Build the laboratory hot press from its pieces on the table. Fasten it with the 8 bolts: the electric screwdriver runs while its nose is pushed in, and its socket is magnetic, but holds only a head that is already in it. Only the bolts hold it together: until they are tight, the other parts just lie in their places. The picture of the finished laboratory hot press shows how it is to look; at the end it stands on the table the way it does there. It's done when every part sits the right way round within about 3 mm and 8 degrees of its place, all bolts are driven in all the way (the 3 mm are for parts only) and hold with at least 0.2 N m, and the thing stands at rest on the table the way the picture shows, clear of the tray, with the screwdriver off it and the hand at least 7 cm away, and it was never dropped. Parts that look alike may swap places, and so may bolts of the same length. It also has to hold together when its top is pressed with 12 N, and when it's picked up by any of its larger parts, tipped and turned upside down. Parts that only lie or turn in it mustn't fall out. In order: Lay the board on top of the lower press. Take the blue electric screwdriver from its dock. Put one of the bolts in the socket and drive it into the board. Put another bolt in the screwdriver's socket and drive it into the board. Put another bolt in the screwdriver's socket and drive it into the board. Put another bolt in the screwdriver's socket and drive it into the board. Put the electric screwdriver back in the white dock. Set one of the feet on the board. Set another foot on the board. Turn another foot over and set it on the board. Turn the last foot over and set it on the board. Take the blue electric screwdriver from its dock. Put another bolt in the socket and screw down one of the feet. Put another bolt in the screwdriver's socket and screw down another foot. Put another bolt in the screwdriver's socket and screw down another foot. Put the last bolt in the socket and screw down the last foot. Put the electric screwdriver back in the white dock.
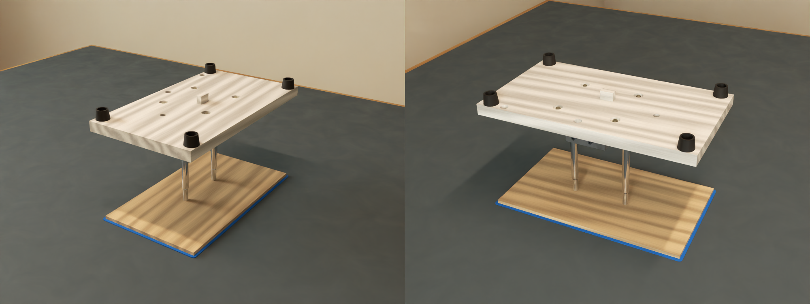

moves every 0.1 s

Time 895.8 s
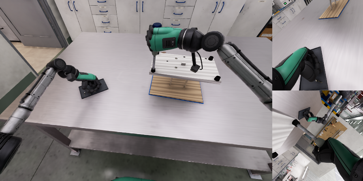C549 R512552366470509595406517469000t535564603i520538567m506537567r491533562l478532559e597569267 L439623358507598482426493433000t518459605i519446607m507455563r490457556l478458551e404582271 E507539

Rr498509496
hold
hold
hold
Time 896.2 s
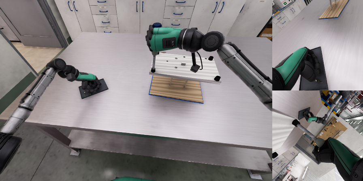C549 R512552366470509595406517469000t535564603i520538567m506537567r490533562l478532559e597569267 L439623358507598482426493433000t518459605i519446607m507455563r490457556l478458551e404582271 E507539

hold
hold
Rr499510496
hold
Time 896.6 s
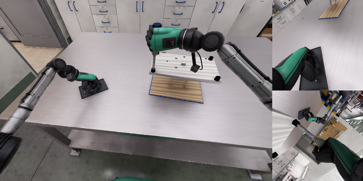C549 R512552366470509595406517469000t535564603i520538567m506537567r490533562l478532559e597569267 L439623358507598482426493433000t518459605i519446607m507455563r490457556l478458551e404582271 E507539

hold
hold
hold
Rm499507493l500510488
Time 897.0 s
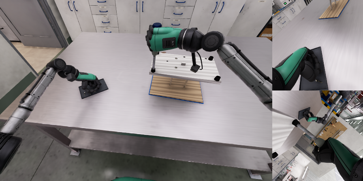C549 R512552366470509595406517469000t535564603i520538567m506537567r491533562l478532559e597569267 L439623358507598482426493433000t518459605i519446607m507455563r490457556l478458551e404582271 E507539

Ri500508490 L499500500
L499496500
L500492501500499500500
L501491501500498500500t501496498
